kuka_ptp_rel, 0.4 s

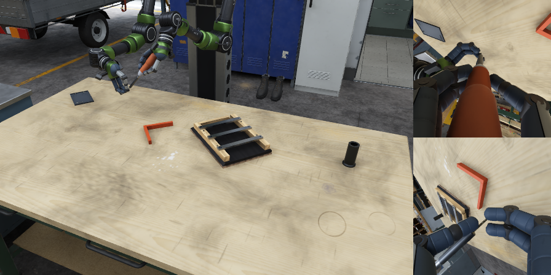R joints 8 15 75 85 -75 99, 626 -91 145, 20 69 -70, -36 -61 -70, 7, tips 0 -13 130, 12 11 130, -12 11 131. L joints -21 12 111 -14 -87 -92, 587 -14 242, 30 -59 -75, 60 73 -33, 19, tips 0 16 144, 12 -21 146, -12 -19 146. Torso joints 658. Base. Camera 1759 776 764, -78 -33 -53, -39 92 0

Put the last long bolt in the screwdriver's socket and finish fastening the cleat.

R: PTP_REL {A1 1.76, A2 -0.75, A3 3.24, A4 -0.50, A5 -1.98, A6 2.38}
R: GRIP(7.7)
L: GRIP(4.1)
